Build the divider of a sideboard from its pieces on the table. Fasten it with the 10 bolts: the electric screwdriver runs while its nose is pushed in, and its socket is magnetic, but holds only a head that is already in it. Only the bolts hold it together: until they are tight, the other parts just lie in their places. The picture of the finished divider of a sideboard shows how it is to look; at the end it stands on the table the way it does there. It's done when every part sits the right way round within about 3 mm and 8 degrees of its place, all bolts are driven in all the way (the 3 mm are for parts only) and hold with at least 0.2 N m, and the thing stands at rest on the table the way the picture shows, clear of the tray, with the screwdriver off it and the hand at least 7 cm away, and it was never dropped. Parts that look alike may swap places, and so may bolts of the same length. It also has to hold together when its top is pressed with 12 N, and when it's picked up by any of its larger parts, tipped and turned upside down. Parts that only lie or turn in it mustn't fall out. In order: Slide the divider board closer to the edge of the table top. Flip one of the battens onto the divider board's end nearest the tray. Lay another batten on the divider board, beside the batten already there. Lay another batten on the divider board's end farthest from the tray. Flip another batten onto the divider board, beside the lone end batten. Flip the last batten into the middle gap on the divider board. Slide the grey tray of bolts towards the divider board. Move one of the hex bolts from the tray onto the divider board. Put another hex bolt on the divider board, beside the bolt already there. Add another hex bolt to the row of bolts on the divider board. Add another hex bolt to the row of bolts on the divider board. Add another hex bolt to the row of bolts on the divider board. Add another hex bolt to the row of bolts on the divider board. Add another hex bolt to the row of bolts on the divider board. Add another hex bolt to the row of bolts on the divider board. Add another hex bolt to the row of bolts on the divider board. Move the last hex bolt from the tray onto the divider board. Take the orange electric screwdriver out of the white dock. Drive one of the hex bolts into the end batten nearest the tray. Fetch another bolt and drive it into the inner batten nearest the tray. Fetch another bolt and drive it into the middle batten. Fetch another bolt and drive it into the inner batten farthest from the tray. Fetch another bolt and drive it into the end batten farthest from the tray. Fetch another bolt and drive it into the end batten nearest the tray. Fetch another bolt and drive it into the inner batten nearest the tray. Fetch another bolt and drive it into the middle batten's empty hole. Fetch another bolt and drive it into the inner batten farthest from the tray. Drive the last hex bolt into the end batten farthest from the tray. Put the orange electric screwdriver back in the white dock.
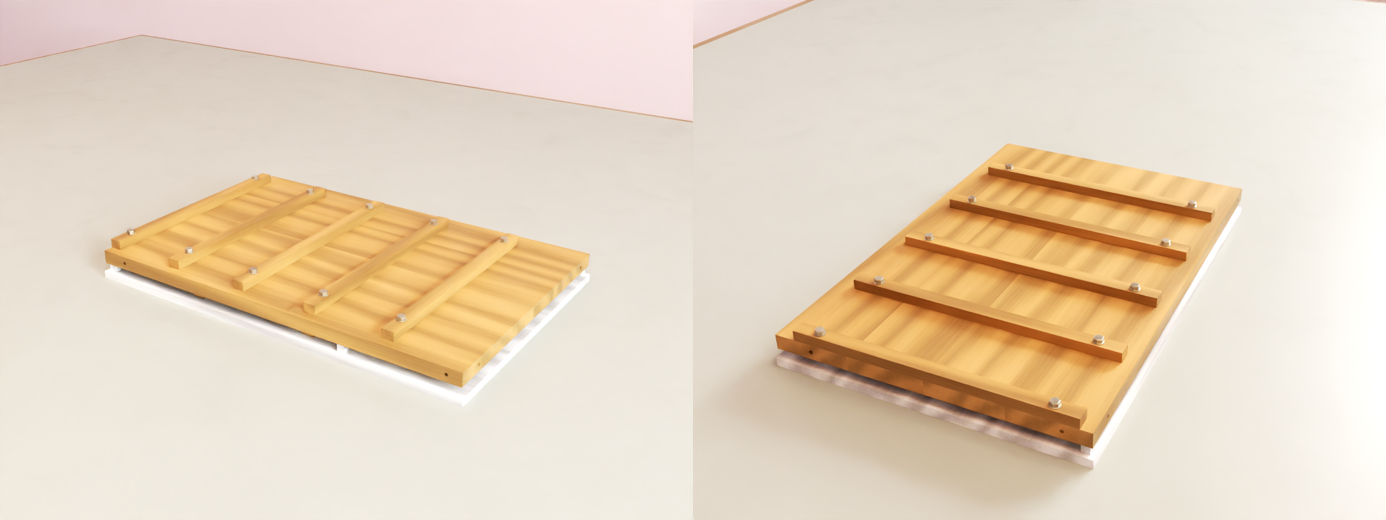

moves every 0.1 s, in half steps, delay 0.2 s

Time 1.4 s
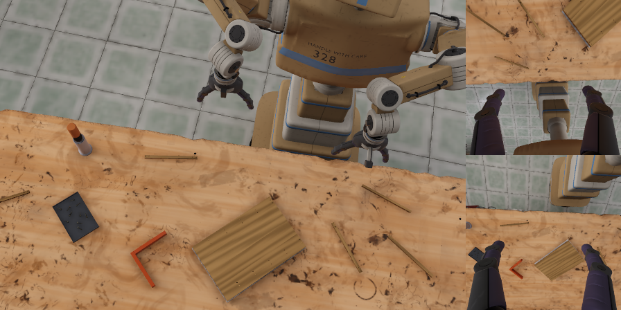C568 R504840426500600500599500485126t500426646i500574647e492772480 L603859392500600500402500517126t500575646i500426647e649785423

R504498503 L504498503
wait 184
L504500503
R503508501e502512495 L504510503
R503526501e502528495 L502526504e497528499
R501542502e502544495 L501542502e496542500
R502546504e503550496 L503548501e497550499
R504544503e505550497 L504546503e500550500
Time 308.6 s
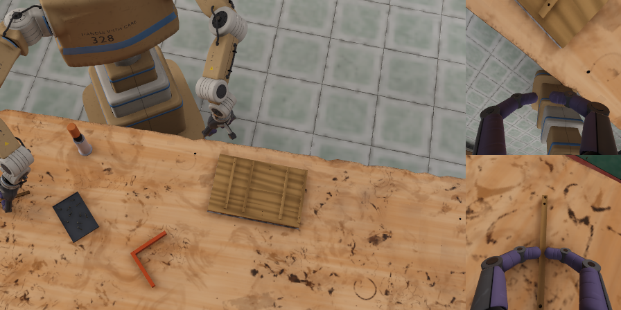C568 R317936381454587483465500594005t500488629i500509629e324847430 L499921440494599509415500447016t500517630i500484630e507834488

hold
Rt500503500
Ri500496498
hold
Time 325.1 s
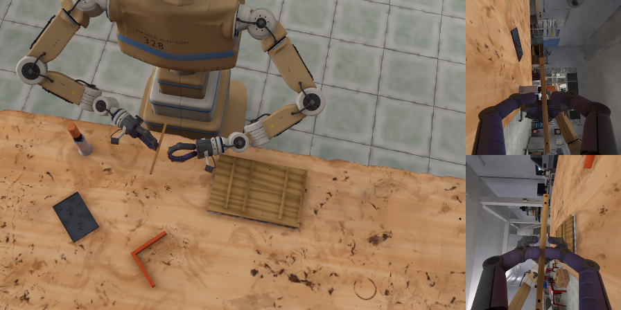C568 R451901416577499436500600499003t500489630i500509630e348880477 L457902409402500481499400501020t500519630i500482630e574883450

L483496502503530501500
L483496502502532499500
L485496501504534498500
L483496502504530500500
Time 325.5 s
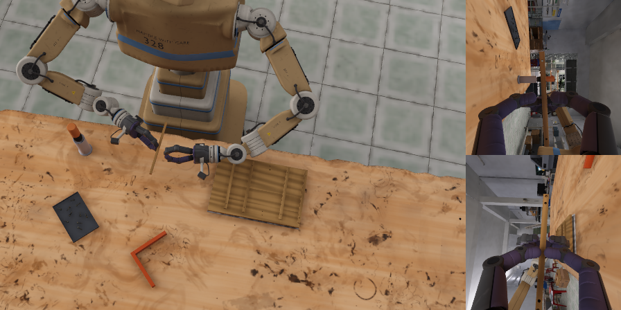C568 R451901416577499436500600499003t500489630i500509630e348880477 L454902410400500501500400499020t500519630i500482630e569882446

L484496504503522501500
L482496505500516500500
L482498505500508500500
L485498505
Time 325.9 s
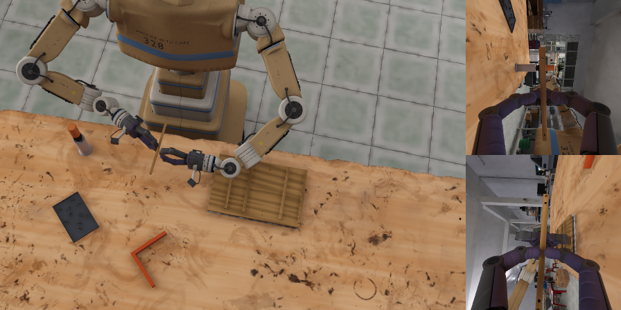C568 R451901416577499436500600499003t500489630i500509630e348880477 L450902410402499521500400497020t500519630i500482630e559880440

L486498507
L489496505499500498500
L493496504
hold
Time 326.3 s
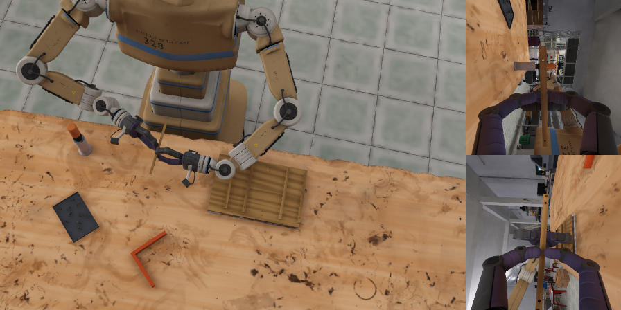C568 R451901416577499436500600499003t500489630i500509630e348880477 L447902411403499524500400496020t500519630i500482630e555880439

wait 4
Lt500499500i500501500
Lt500498500i500502500
Lt500497499i500504498
Lt500497499i500504498
hold
Lt500498500i500502500
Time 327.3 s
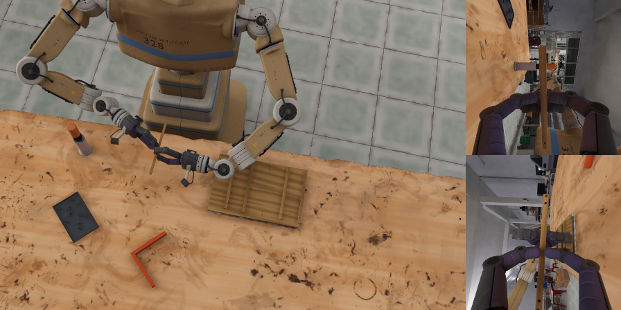C568 R451901416577499436500600499003t500489630i500509630e348880477 L446902411403500524499400497016t500517629i500484630e555880439

Li500502500
hold
Lt500498500i500502500
Li500502500
Li500502500
Lt500498500i500502500
Li500502500
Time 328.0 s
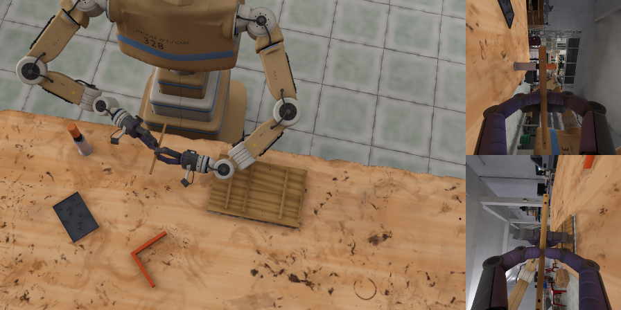C568 R451901416577499436500600499003t500489630i500509630e348880477 L446902411403500524499400497008t500513629i500488629e555880439

Lt500498499
Lt500498499i500503499
hold
hold
Lt500498499
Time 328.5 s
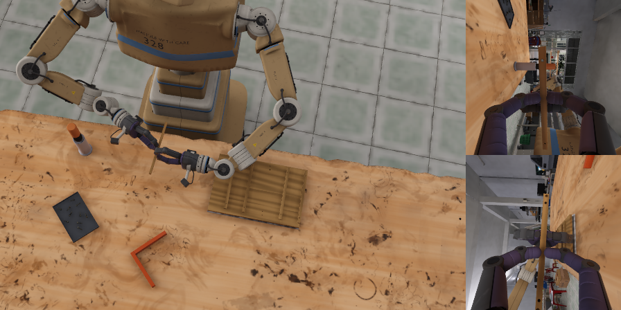C568 R451901416577499436500600499003t500489630i500509630e348880477 L446902411403500524499400497006t500512629i500489629e555880439

Li500503499
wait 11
Rt500501499i500498499
Rt500499500i500501500
Rt500497500i500503500
Rt500495500i500505500
Rt500492500i500509500
Rt500494500i500508501
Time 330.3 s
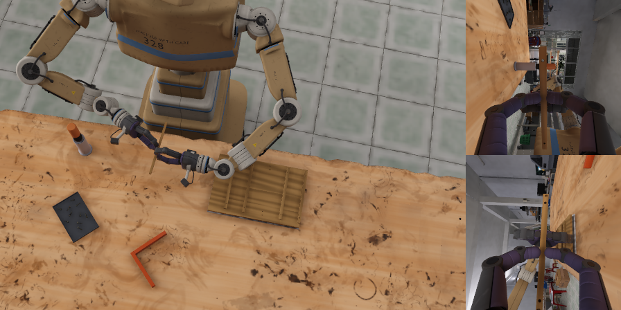C568 R451901416577499436500600499006t500487630i500510630e348880477 L446902411403500524499400497006t500512629i500489629e555880439

hold
hold
hold
hold
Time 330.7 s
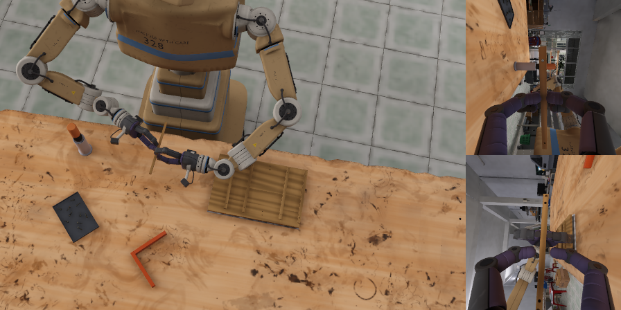C568 R451901416577499436500600499022t500480630i500518631e348880477 L446902411403500524499400497006t500512629i500489629e555880439

hold
Lt500498500
hold
Li500504498
Lt500497499
hold
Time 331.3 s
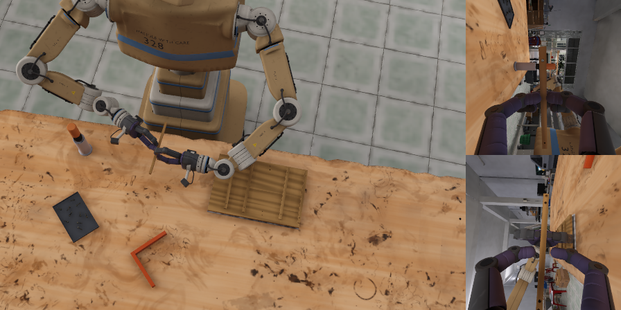C568 R451901416577499436500600499022t500480630i500519631e348880477 L446902411403500524499400497006t500512630i500489629e555880439

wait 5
Li500504499
hold
hold
Li500504498
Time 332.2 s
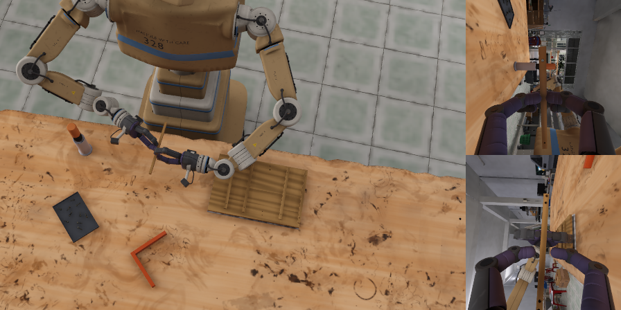C568 R451901416577499436500600499022t500480630i500519631e348880477 L446902411403500524499400497005t500512630i500490629e555880439

hold
hold
R496496504
R491496509
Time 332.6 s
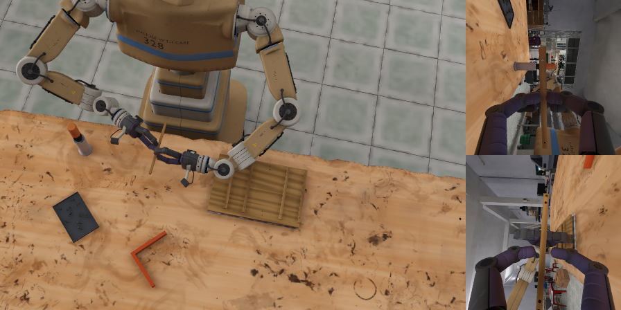C568 R451901416577499436500600499022t500480630i500519631e348880477 L446902411403500524499400497005t500512630i500490630e555880439

R481496516
R473496522
R464490527497500504500e469480522 L505498502499500498500
R456480529494502510500t500501500 L515502499498500492500
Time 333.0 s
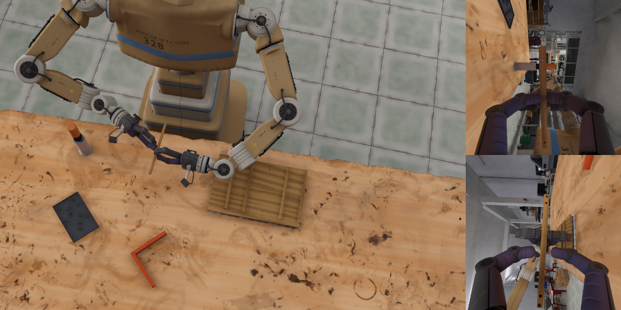C568 R448901418577499436500600499022t500480630i500519631e345879481 L446902411403500524499400497005t500512630i500490630e555880439

R452466520490502516500 L533506494496500484500
R451456509487504522500 L552508487495500476500
R451446505485506528500 L564510481494500470500
R451442505486506530500 L571514477491500464500
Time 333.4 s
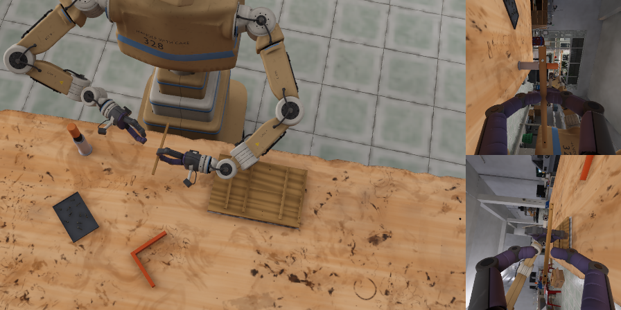C568 R439897422576502435494600495021t500481630i500519631e338874486 L450903411403506523493400498005t500512630i500490630e557877438

R448446504487506531500 L573514476490502462500t500497498
R448452499489508532500 L574512478492502462500
R447458498490508534500 L571512480492500462500
R450464498493508535500 L566512480492500462500
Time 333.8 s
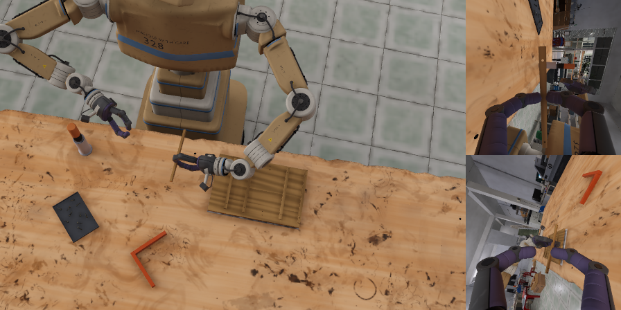C568 R428887423571511431472595485021t500481630i500519631e330861496 L464907406408531522469405504005t500512630i500490630e564864438

R452466502495510534500e490448534 L569514481492500462500
R453468501495510534500 L572516484492502462500e490442498
R453470501496510536500e498454523 L573516485489502461500
R453478501500512536500i500499500 L574520487491500460500
